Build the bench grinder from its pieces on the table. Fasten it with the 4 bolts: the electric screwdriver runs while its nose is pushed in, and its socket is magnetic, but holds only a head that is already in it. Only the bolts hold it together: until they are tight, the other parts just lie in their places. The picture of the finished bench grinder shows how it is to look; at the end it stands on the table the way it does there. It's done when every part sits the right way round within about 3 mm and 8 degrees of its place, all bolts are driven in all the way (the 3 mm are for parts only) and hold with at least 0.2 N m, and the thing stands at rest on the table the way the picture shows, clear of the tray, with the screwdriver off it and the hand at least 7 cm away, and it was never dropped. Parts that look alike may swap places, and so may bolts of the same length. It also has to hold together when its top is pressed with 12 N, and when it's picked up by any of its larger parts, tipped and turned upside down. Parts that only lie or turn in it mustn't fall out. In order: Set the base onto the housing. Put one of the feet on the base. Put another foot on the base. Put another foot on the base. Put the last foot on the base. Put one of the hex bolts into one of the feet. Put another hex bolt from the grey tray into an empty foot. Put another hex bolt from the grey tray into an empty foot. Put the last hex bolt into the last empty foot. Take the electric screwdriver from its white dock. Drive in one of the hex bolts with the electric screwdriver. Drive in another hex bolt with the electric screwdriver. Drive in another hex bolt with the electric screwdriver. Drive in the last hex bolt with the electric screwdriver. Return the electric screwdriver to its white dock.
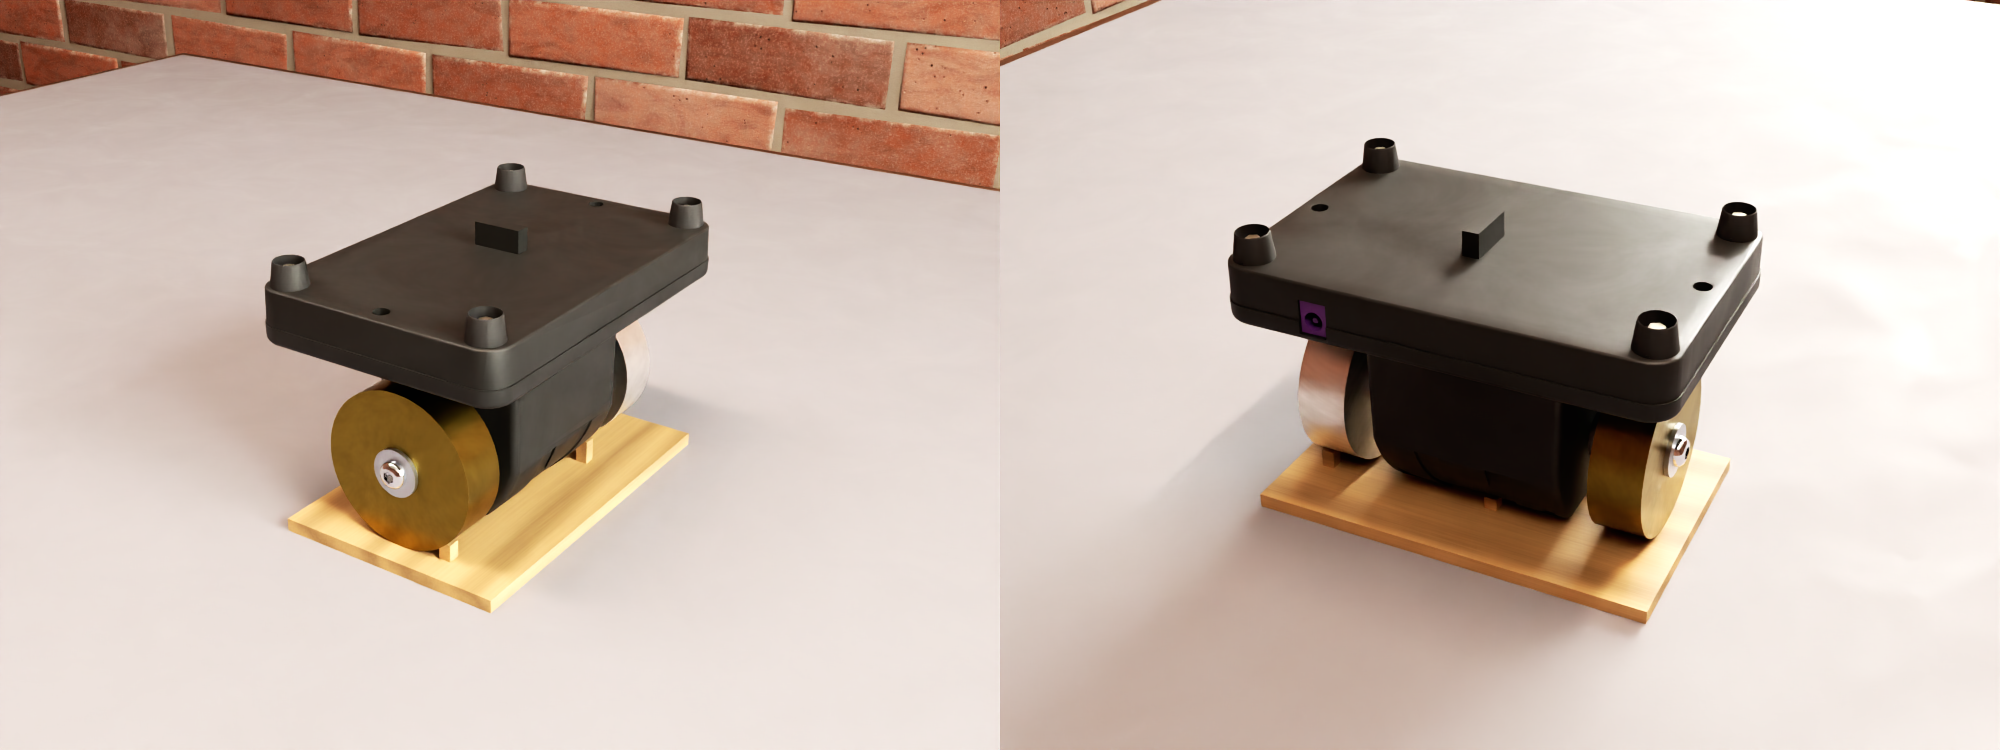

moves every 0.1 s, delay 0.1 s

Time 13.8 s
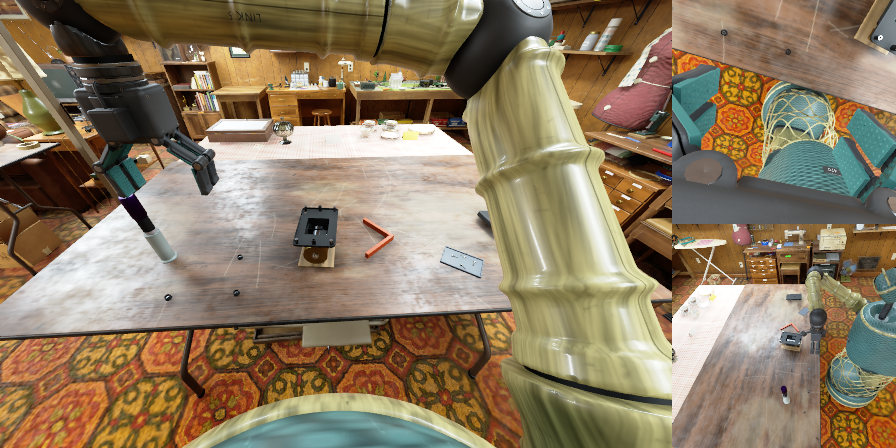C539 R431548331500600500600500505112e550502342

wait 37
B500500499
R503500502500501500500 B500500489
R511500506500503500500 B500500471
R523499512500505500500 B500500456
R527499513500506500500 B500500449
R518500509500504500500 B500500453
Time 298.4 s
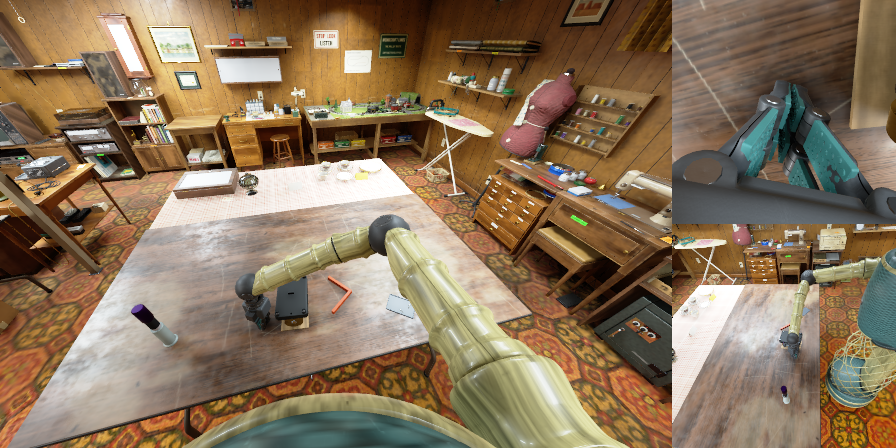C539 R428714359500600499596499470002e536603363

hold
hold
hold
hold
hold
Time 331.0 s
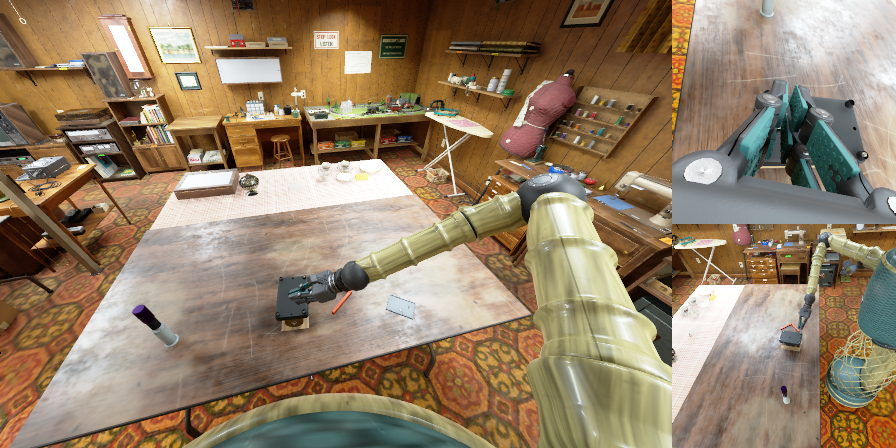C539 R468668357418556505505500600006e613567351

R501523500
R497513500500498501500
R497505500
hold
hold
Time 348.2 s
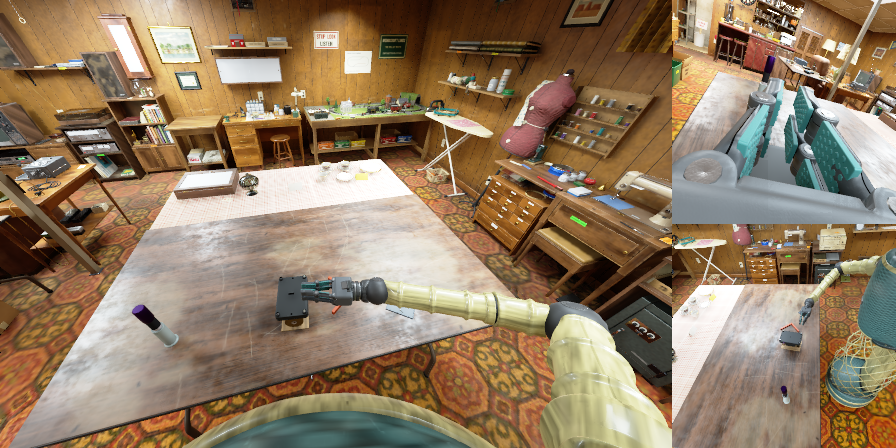C539 R475656357400497498498496600014e642632315

R500494500
hold
R499499500
hold
hold
R500500500
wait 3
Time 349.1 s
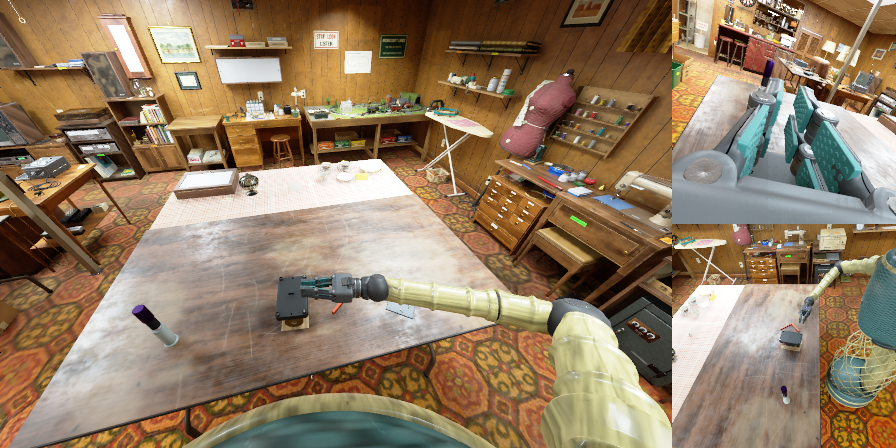C539 R475655357400497498498496600014e642632315

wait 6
R498500499 B500500504
R493500499500499500500 B500500515
R484500497500497500500 B500500529
R475500496500495500500 B500500542
R472500495500495500500 B500500553
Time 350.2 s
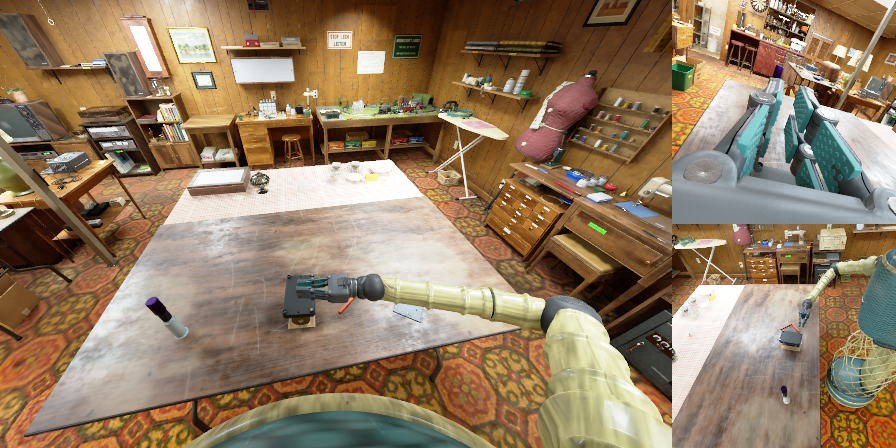C539 R469655356400497494494496600014e637632319

R473500493500495500500 B500500563
R477500493500495500500 B500500569
R482500495500496499500 B500500572
R488500496 B500500573
B500500568
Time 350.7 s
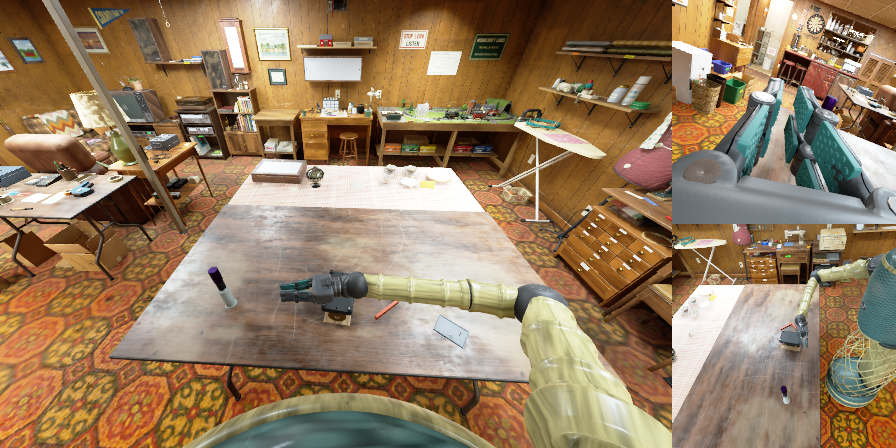C539 R458655353401497486486496599014e629633327

R502499500 B500500562
R509499502500502500500 B500500553
R515500504500503500500 B500500542
R521500505500504500500 B500500529
R526499506500505500500 B500500514
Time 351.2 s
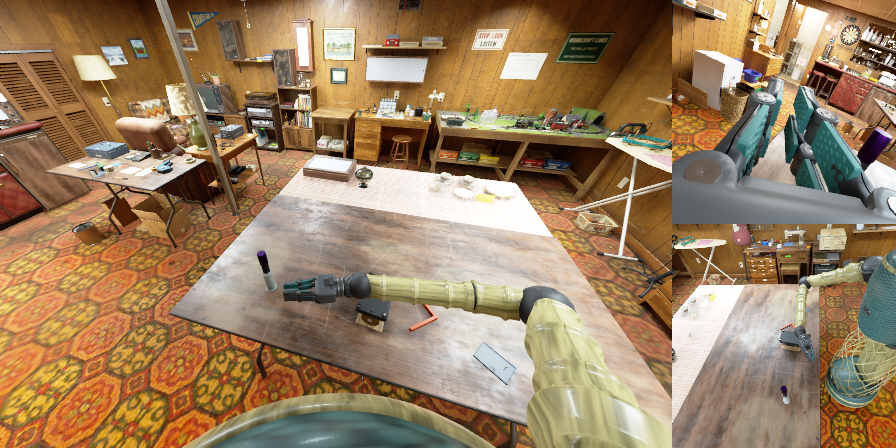C539 R463655354401497489489496599014e633633323

R529499506500506500500
R526499504500505501500
R516500503500504501500
R507501502500502500500
hold
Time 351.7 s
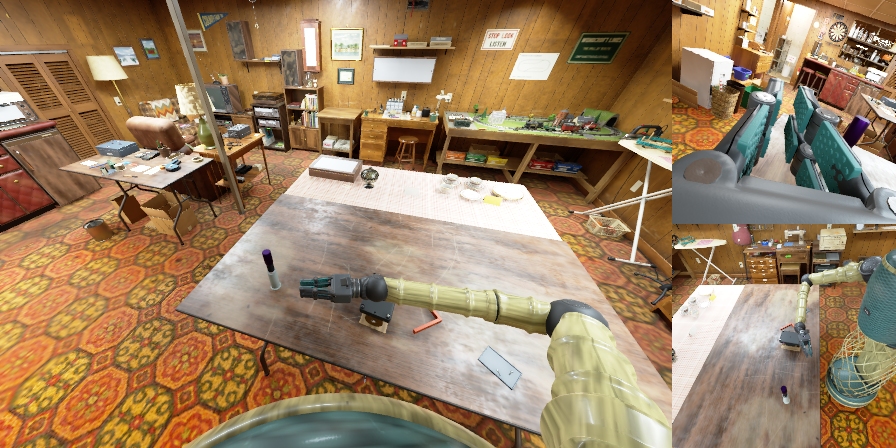C539 R475655357400497498498496600014e642632315

R501500500
hold
hold
hold
hold
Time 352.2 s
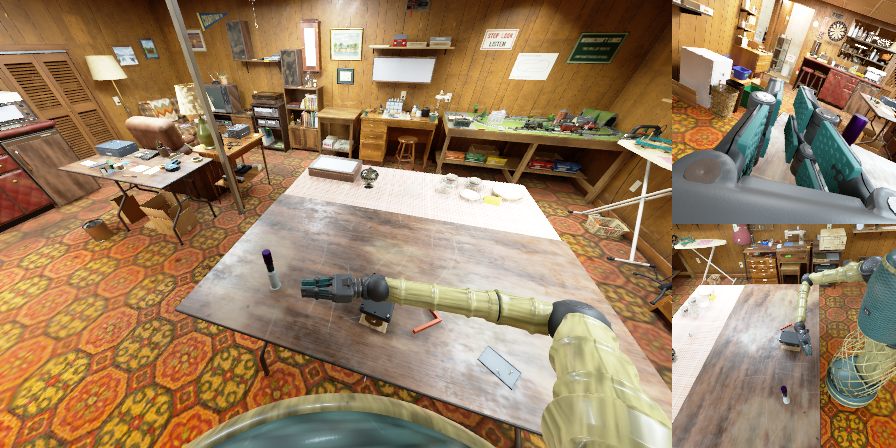C539 R476655357400497498498496600014e643632314

hold
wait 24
R501500503
R503500509500500500503
R508501518500501499503
R516502528500501498496
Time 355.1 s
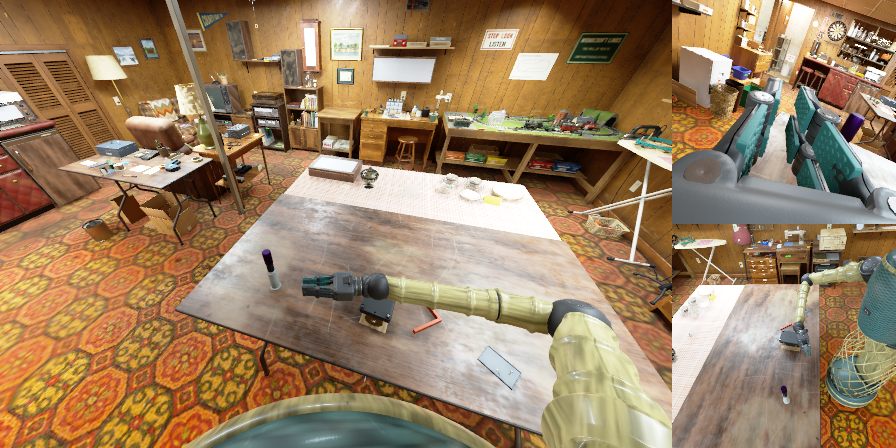C539 R477655361400497499499496600017e643631315

R527503532500503497500
R538505532500505495500
R546505527500507493500
R549505520499509491500
R550506514498511489500
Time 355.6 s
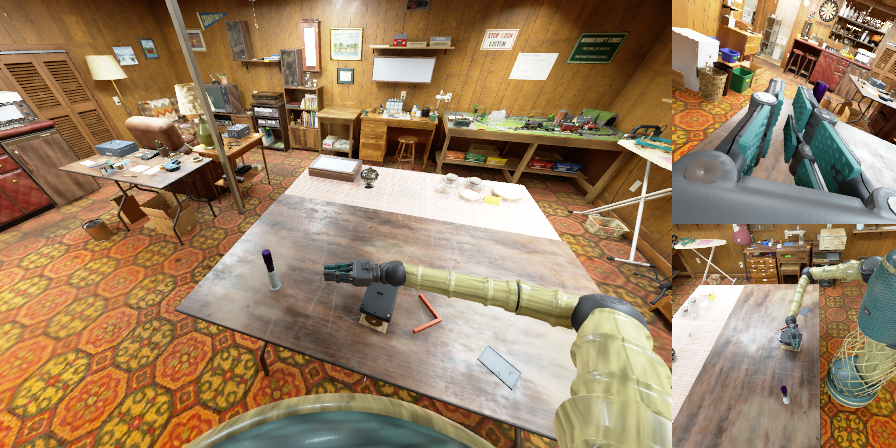C539 R499658376401508509509496600012e653618309

R550507510498513488500
R552508507497514487500
R552510503496513487500
R546509500497511488500
R536507499497510490500
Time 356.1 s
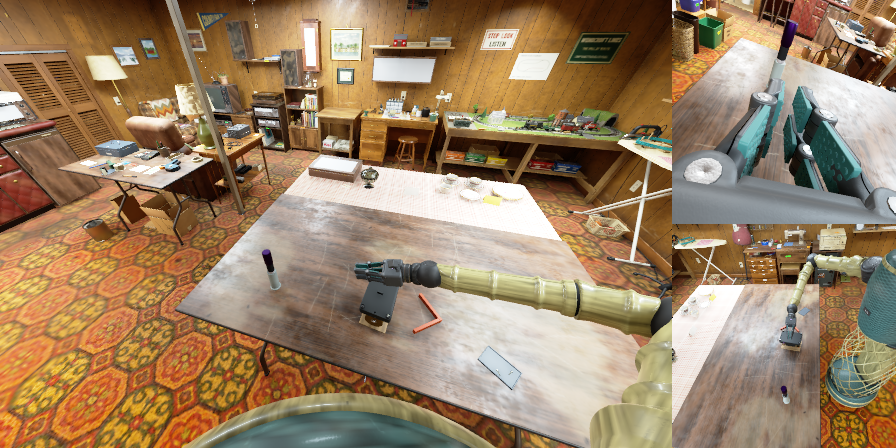C539 R527663379410531531532497595012e668598295

R529505499497508492500
R527505499497507493500
R525505499497506493500
R523505498497506494500
R520505498497506494500
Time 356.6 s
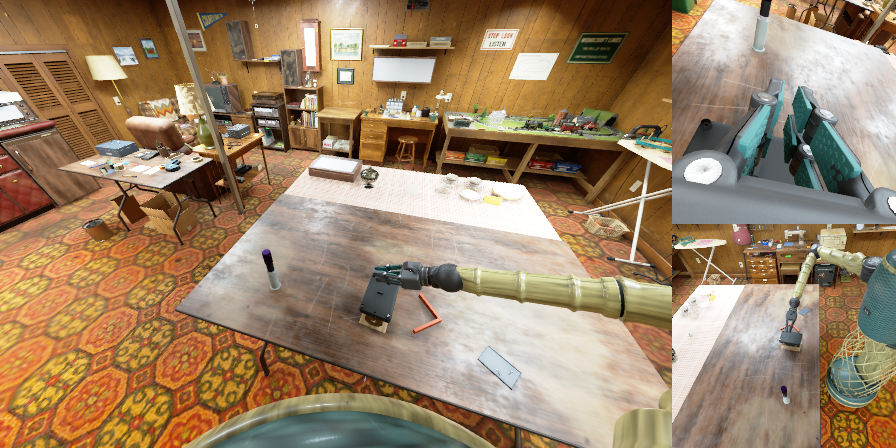C539 R542665379420544541544497590012e672584290

R520506498497505494500
R521506498497505494500
R522505497496506495500
R522504496496506495500
R522504495497505495500
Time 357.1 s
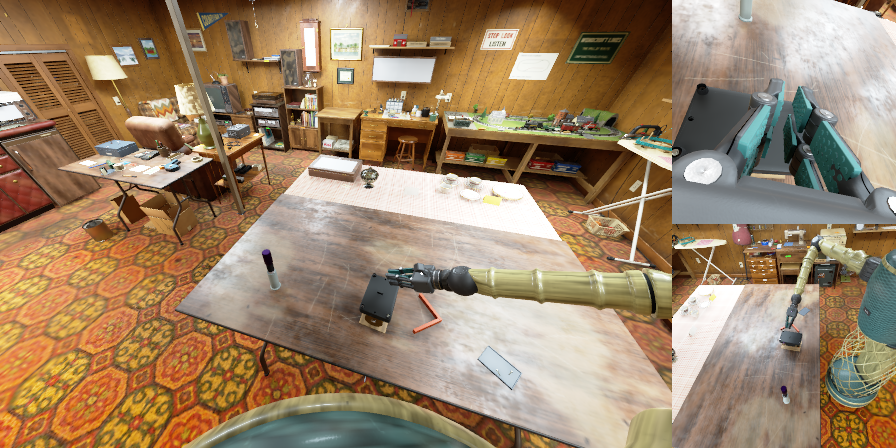C539 R554668377429554546554498584012e673571287

R522504496497505495500
R523505496496506494500
R526507495495507493500
R529509494494508493500
R532510492493509493500
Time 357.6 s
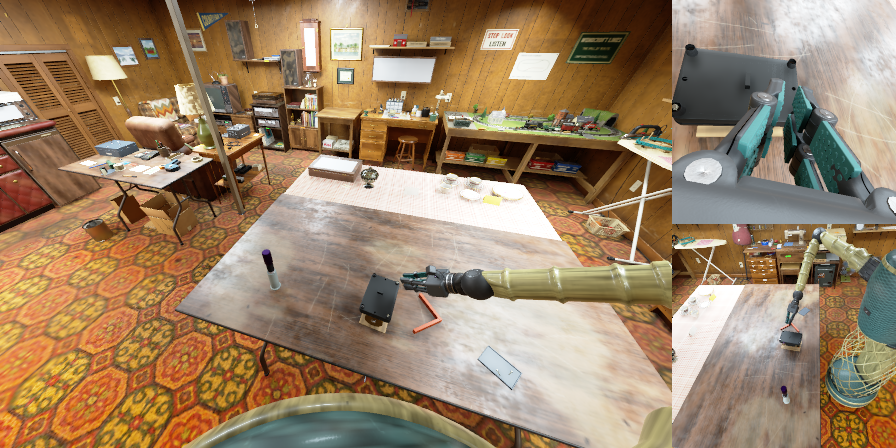C539 R569672374441564550564498577012e672556286

R540511489492511491500
R547513487490513490500
R550514485489514490500
R549514482489514490500
R548515481488514490500
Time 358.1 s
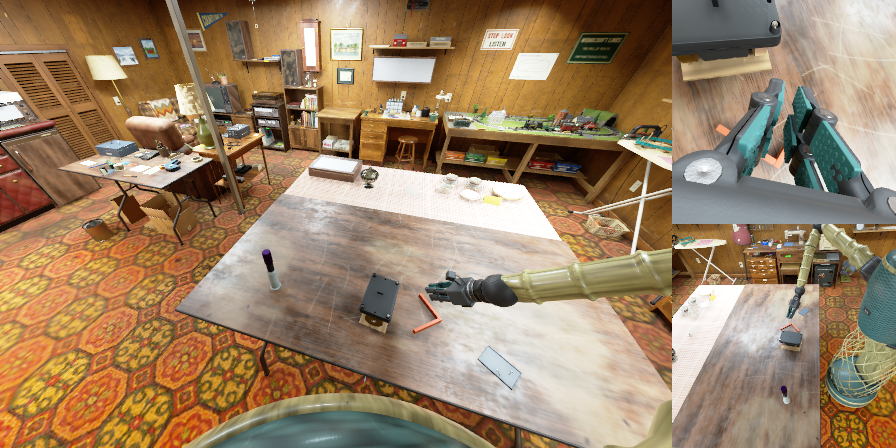C539 R594679366464580549580499560012e665535289

R547517480487514491500
R546518478487513492500
R545519474487513493500
R543519472487514494500
R540520471487513494500
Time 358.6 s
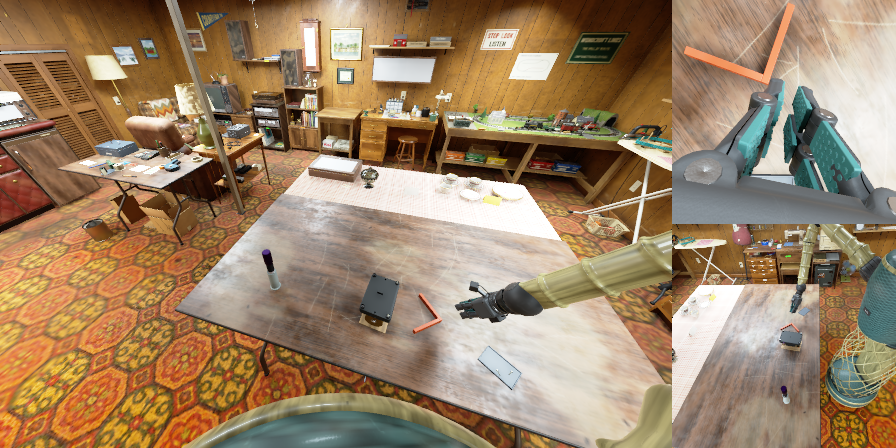C539 R619689353486593535593500538012e654523298

R537522468487511495500
R532524465489510496500
R526526461491508497500
R521527459493506498500
R513526461495504499500
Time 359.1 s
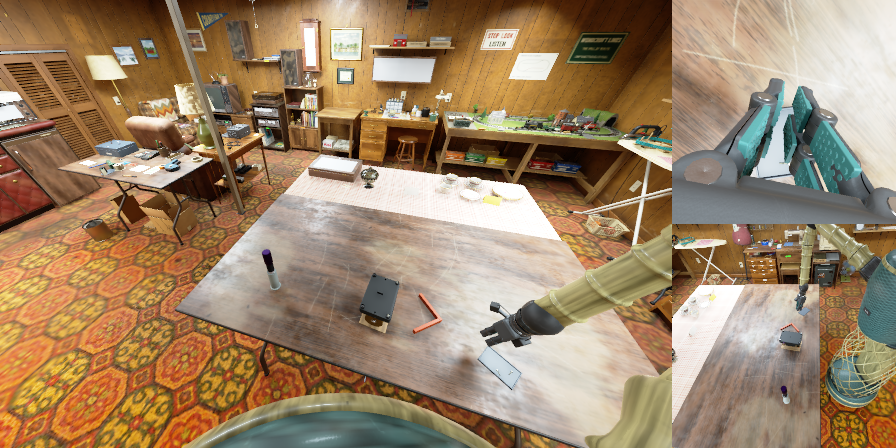C539 R636702333496598519598500522012e652527304

R505522468497502499500
R500515478499501499500
R498508488
R498503495
hold
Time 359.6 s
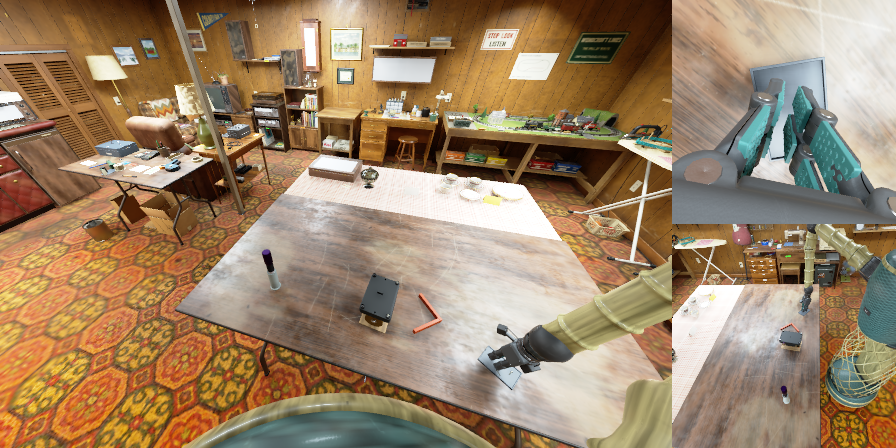C539 R637710323497599517598500520012e658535301

hold
hold
hold
hold
R499500500
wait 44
R500501500500503500500
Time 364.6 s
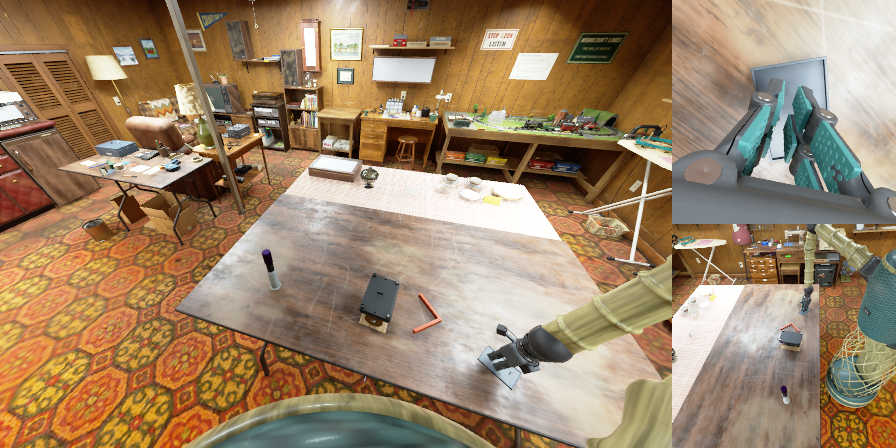C539 R637710323497599517598500520012e657535302

R500503500500508500500
R501504501500510500500
R501504501500510500500
R501504501500508500500
R501504500500506500500
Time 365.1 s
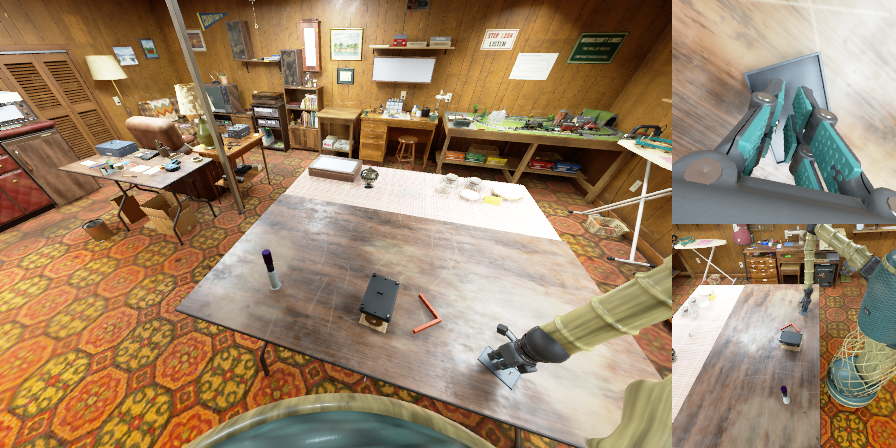C539 R637711323499599517600500507012e658536302

R501504500
R501502500500501500500
R501502500
R501502500
R501503499
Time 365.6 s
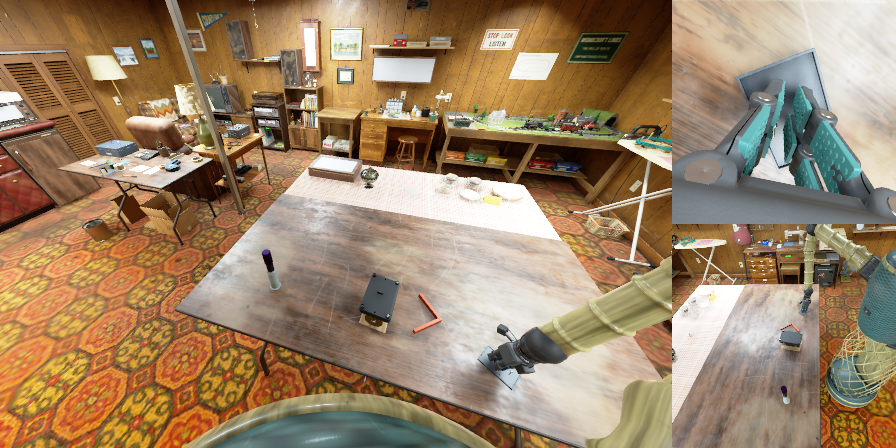C539 R638713323500599517600500501012e659539302

R500503499
R499503500
R499499500
hold
R500500500
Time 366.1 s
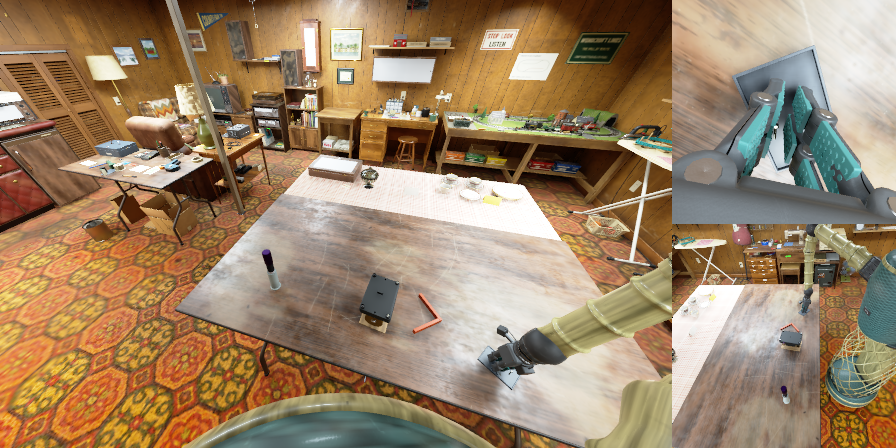C539 R639714323500599517600500501012e659540302

hold
hold
hold
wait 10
R499500500500500500494
R499500500500500500494
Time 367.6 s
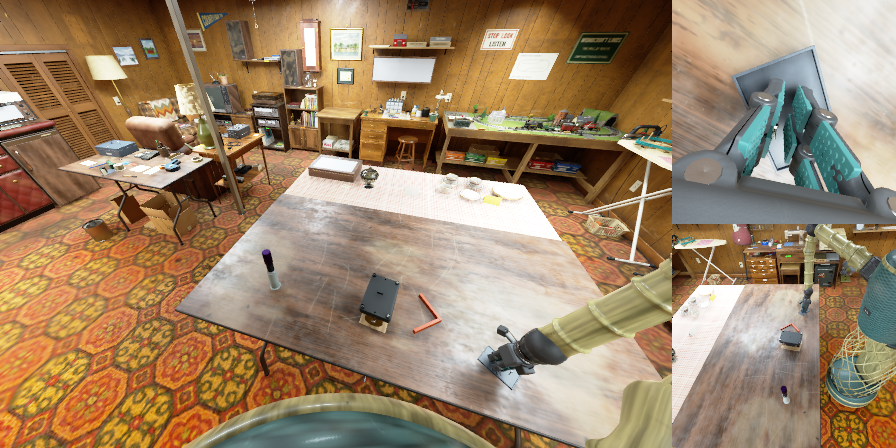C539 R639715323500599517600500501012e659540302

R499500500500500500494
hold
hold
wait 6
Re494498508
hold
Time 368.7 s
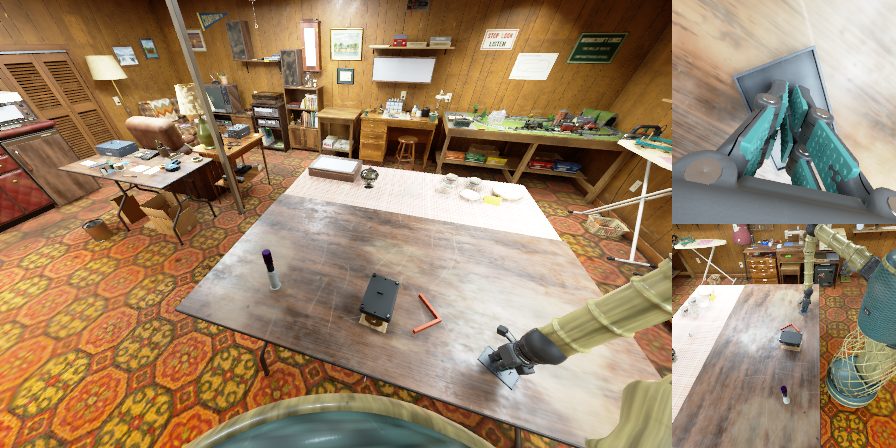C539 R638715323500599517600500501006e658539304

hold
hold
hold
hold
hold
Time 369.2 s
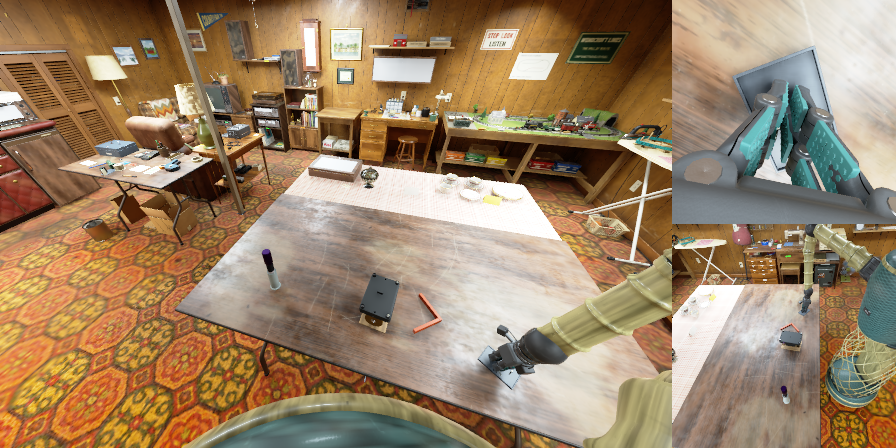C539 R638714323500599517600500501006e657539304

hold
hold
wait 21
R500498500
R500494500
R500488502
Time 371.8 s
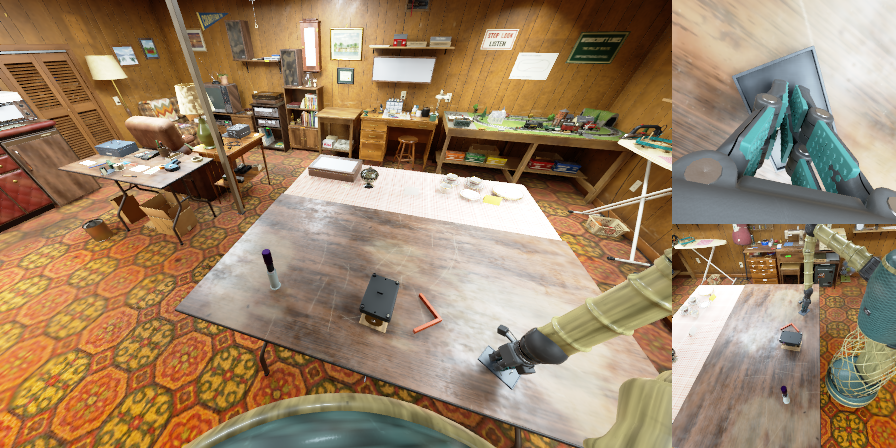C539 R639713323500599517600500501006e657538304

R505479510
R510473519501502500500
R511468529502504500500
R508467535503505500500
R502468539505508499500
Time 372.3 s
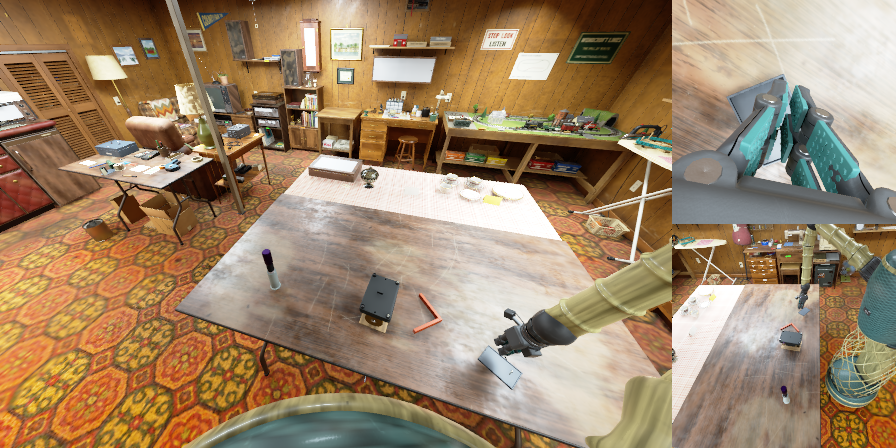C539 R643699335500598520600501496006e651524304

R495470542507511499500
R490472543508513498500
R486473543509515498500
R481474542509515498500e485487509
R476476541509515497500
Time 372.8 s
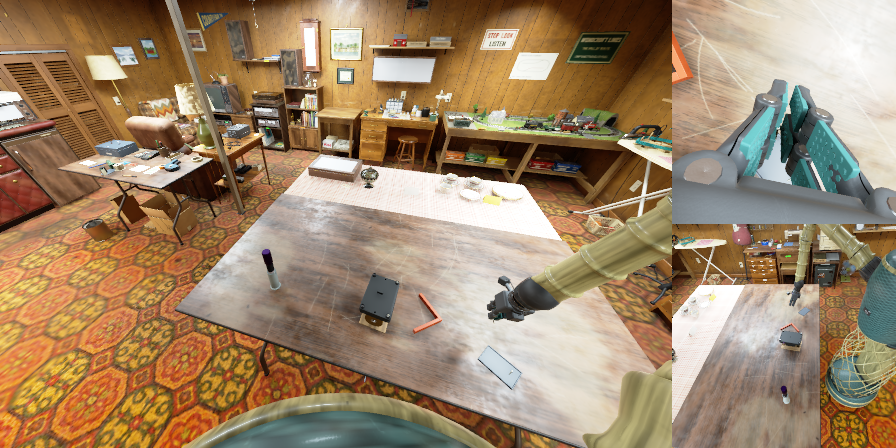C539 R639685356509595531596500473006e643515307

R472479538509515496500
R469482537509516496500
R468485537509515496500
R466488535509515495500e470502528
R464489534508515494500
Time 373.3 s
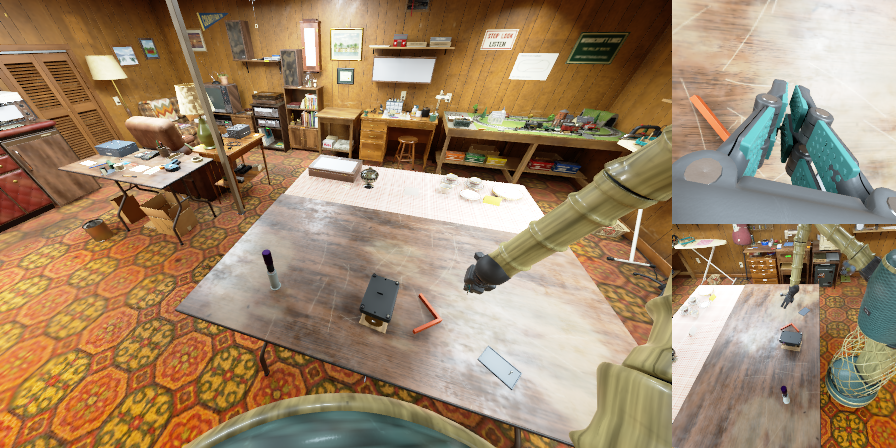C539 R621675379529586542583500444006e625511322

R462489533508515494500
R459490530508515494500
R457492528507515494500e446506533
R456494526506515493500
R456496525506515492500
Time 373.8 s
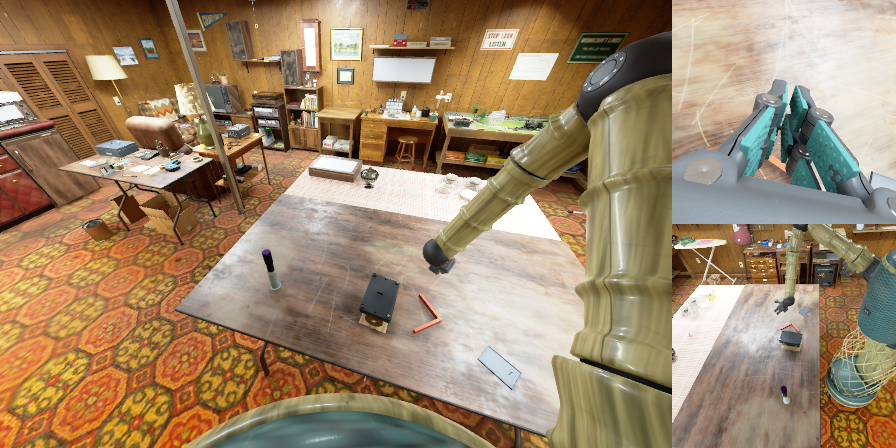C539 R599670395551576541563500423006e596513341

R454497524506515492500e440514528
R452497522505515492500
R452498518505515492500
R452501514504515492500
R451504509503514492500
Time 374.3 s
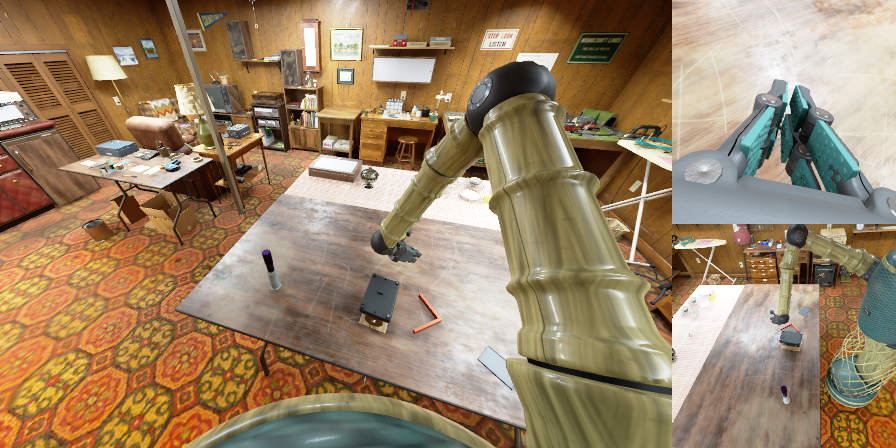C539 R573669406572563529538500408006e564523354

R449506504503513492500
R450508495502511493500
R455509488501508495500
R462510482501505497500
R471510480501502498500
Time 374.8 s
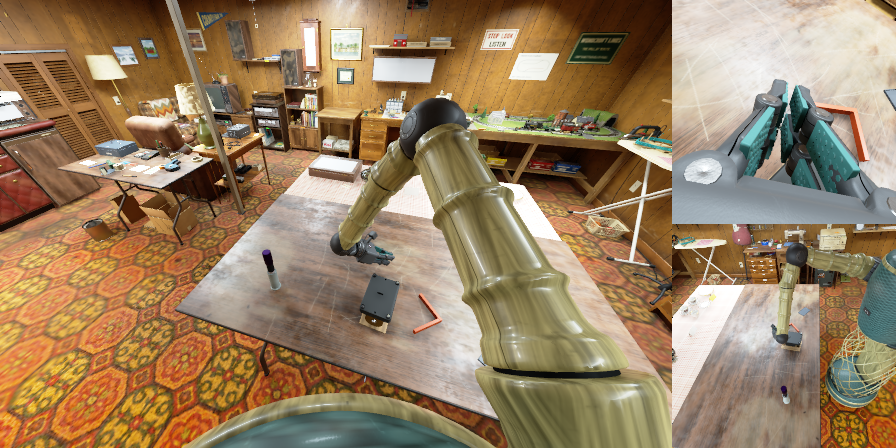C539 R548674403583554517521500402006e541535358

R481508483
R490504489500501500500
R497502495500501500500
hold
R500500500
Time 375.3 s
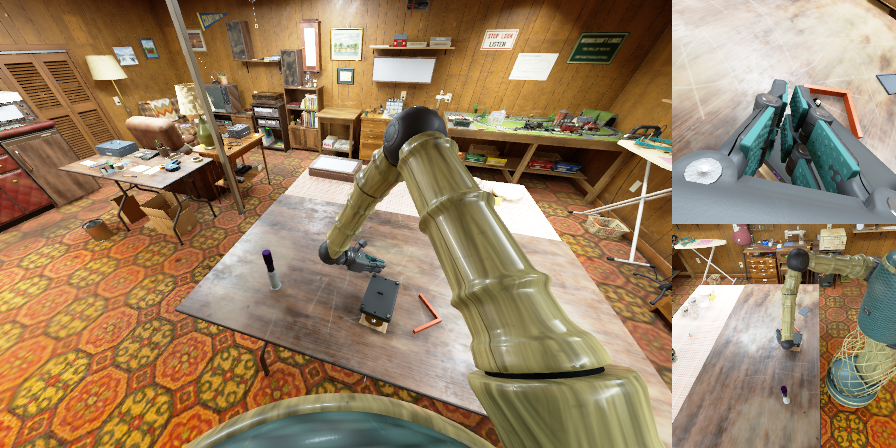C539 R542676397583553517520500402006e537537359

hold
hold
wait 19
R499500500501500498500
R497501500502500493500
R495502499504499488500
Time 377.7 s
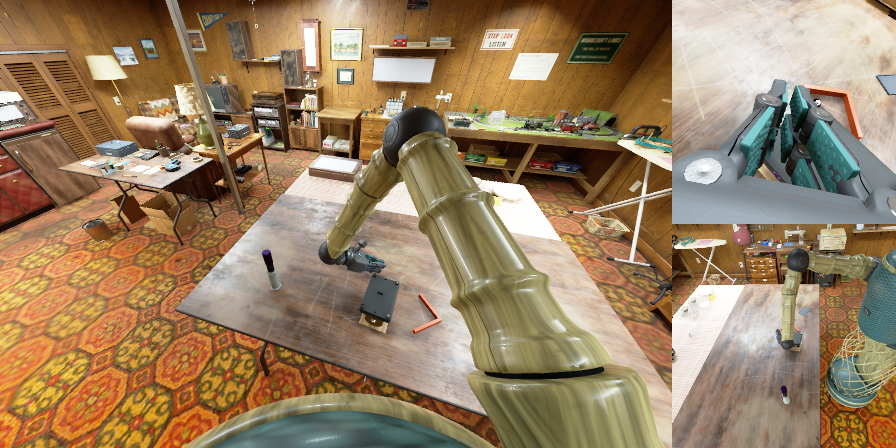C539 R542676398584552517520500402006e536537359

R494502499505499485500
R493502499505500485500
R494503499506500485500
R495503499506500485500
R494503499505500485500
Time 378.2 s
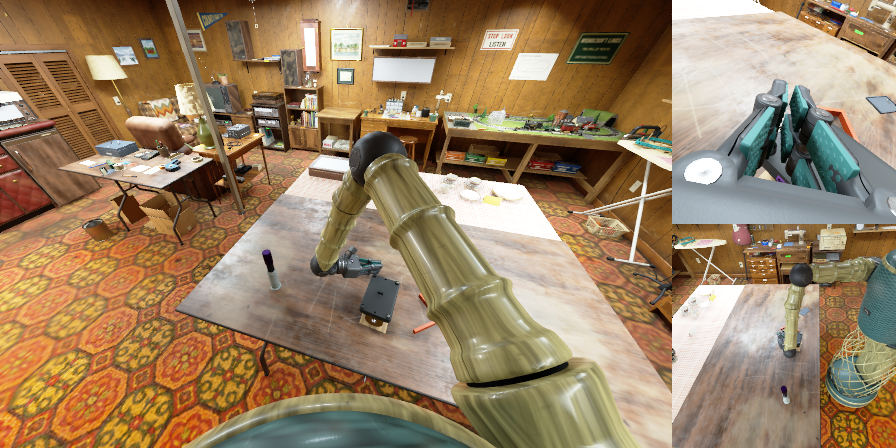C539 R539678397594528521520503402006e519549358

R493504499505500485500
R495505499505500485500
R496505499504500487500
R497505499503500493500
R499504499
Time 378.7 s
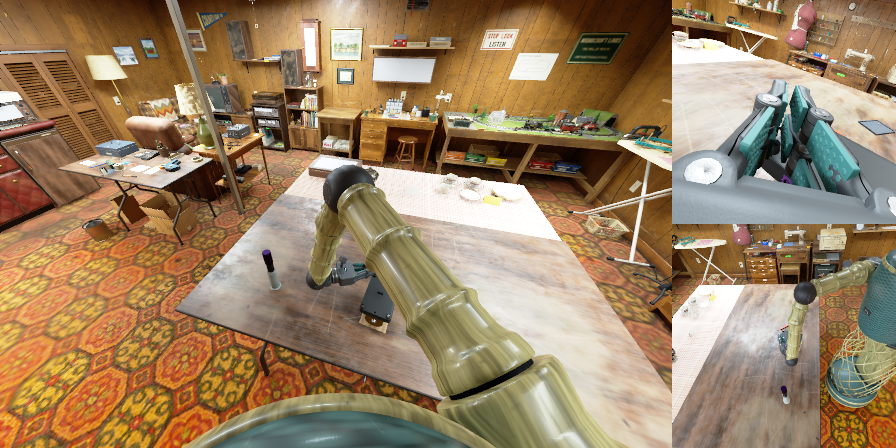C539 R537680397598498521521507403006e505567356

R500503499
hold
hold
hold
Re512502505
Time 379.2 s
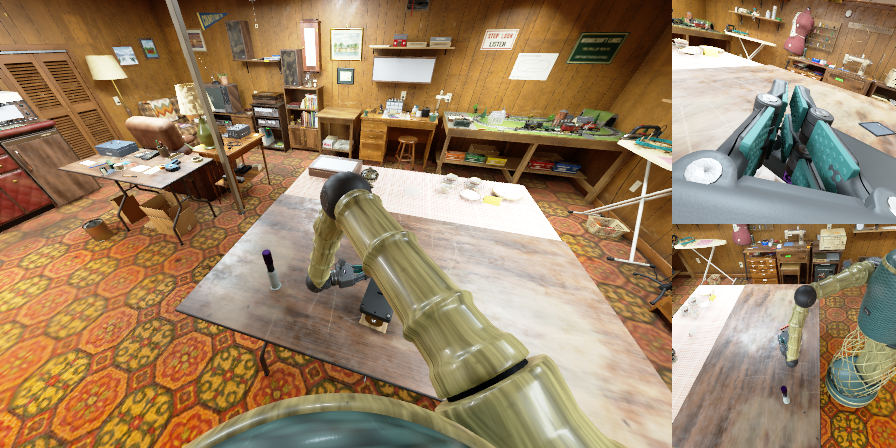C539 R536681397598498521521507403006e505568356

hold
hold
R500499500500500499500
hold
hold
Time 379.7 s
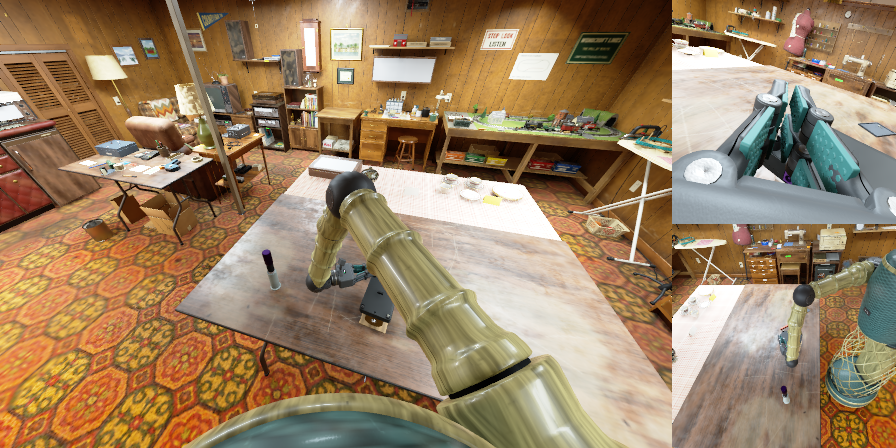C539 R536681397598497521521507403006e508569358

hold
hold
hold
hold
hold
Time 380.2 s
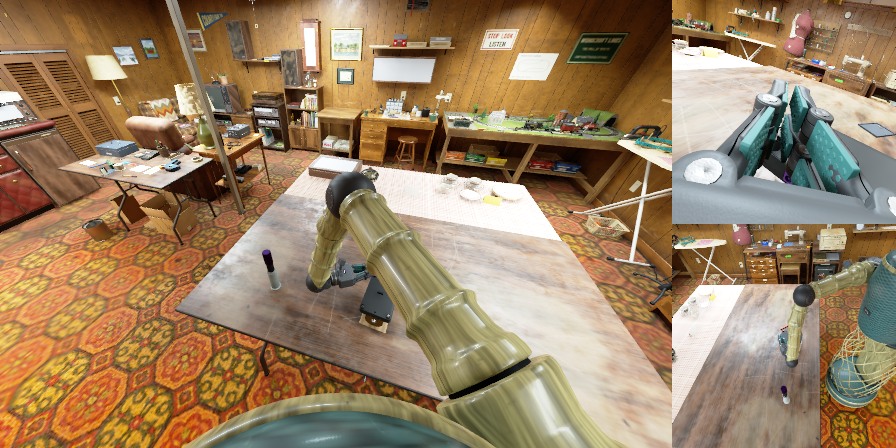C539 R536681397598497521521507403006e508569358

hold
hold
hold
hold
hold
hold
R500500500
hold
hold
hold
hold
hold
hold
hold
hold
hold
hold
hold
R499501499
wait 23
Re505500502
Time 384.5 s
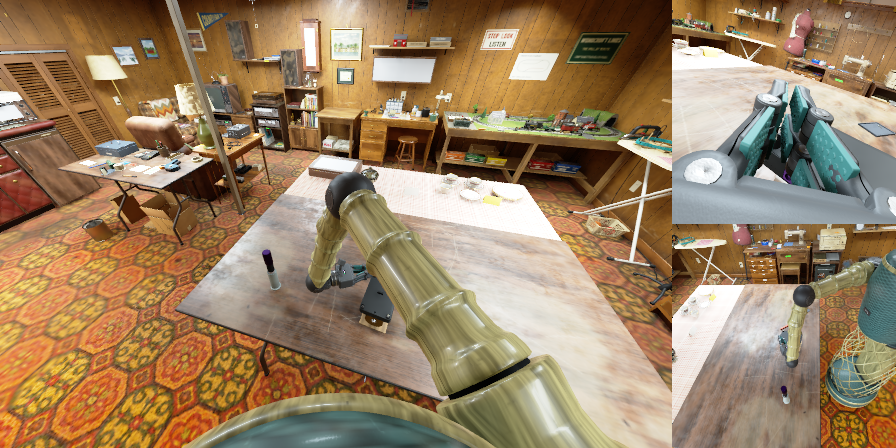C539 R536682396598497521521507403006e508569358

hold
R501500501
hold
hold
hold
